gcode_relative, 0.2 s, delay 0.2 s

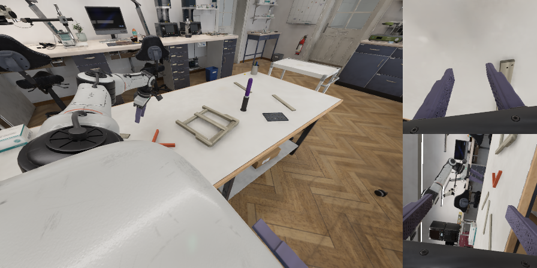R 250 60 939, 0 100 0, 0 0 -100, 128. L 195 834 841, -33 26 -91, -62 -78 0, 56. Base. Head 55 42. Camera 117 69 1311, 43 61 -67, 82 -57 0

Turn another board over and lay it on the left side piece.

M100 (base) -45.7 1.1 -0.2
